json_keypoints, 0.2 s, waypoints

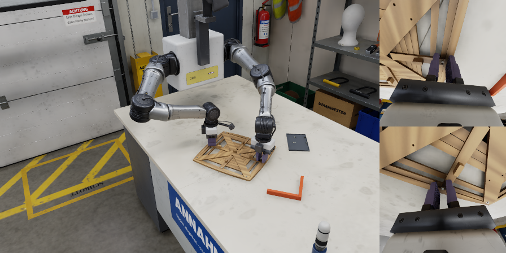R 408 -154 27, 0 1 -100, 86 -50 0, 17. L 651 -38 28, 0 0 -100, 92 40 0, 17. Base. Camera 1524 -851 896, -77 40 -51, 49 87 -6
{"right": {"points": [408.4, -154.5, 147.3, 392.2, -144.4, 27.4, 424.4, -163.3, 27.2]}, "left": {"points": [651.1, -38.6, 147.7, 667.7, -30.9, 27.7, 633.4, -45.7, 27.8]}, "base": [0.0, 0.0, 0.000]}

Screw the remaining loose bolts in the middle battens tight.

{"right": {"points": [407.8, -154.4, 145.8, 391.0, -145.0, 25.9, 423.8, -162.9, 25.7]}, "left": {"points": [649.9, -37.9, 146.7, 666.9, -29.9, 26.7, 633.3, -46.1, 26.6]}}
